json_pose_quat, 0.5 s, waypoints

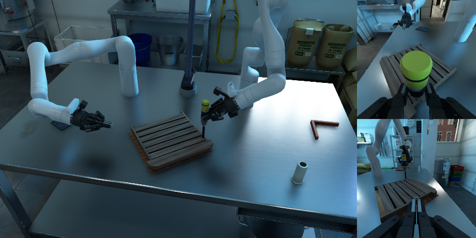R 517 -274 131, 0 99 -14, 100 0 -1, 2. L 419 152 169, 4 -81 -58, -100 -3 -2, 31. Camera 1415 219 914, -78 -15 -61, -19 98 0
{"right": {"position": [0.517, -0.274, 0.131], "rotation": [0.468, -0.535, -0.531, -0.461], "gripper": 0.002}, "left": {"position": [0.419, 0.152, 0.169], "rotation": [0.312, 0.636, -0.621, 0.334], "gripper": 0.031}}

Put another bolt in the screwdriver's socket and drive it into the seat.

{"right": {"position": [0.518, -0.244, 0.129], "rotation": [0.468, -0.533, -0.529, -0.466], "gripper": 0.000}, "left": {"position": [0.419, 0.153, 0.166], "rotation": [0.314, 0.639, -0.620, 0.330], "gripper": 0.000}}
